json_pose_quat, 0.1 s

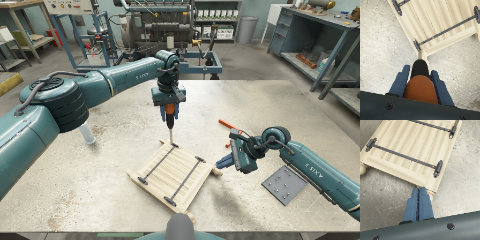R 451 -143 82, 10 61 -79, 99 -3 11, 2. L 595 38 184, -1 0 -100, -26 97 0, 37. Base. Head 0 41. Camera 113 0 586, 76 0 -66, 0 -100 0
{"right": {"position": [0.451, -0.143, 0.082], "rotation": [0.187, -0.667, -0.671, -0.265], "gripper": 0.002}, "left": {"position": [0.595, 0.038, 0.184], "rotation": [0.004, 0.130, -0.992, 0.002], "gripper": 0.037}, "base": [0.000, 0.000, 0.000], "head": [0.000, 0.716]}

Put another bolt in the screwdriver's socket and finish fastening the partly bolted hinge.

{"right": {"position": [0.457, -0.097, 0.079], "rotation": [0.229, -0.697, -0.616, -0.288], "gripper": 0.000}, "left": {"position": [0.595, 0.039, 0.179], "rotation": [0.004, 0.130, -0.992, 0.001], "gripper": 0.027}}
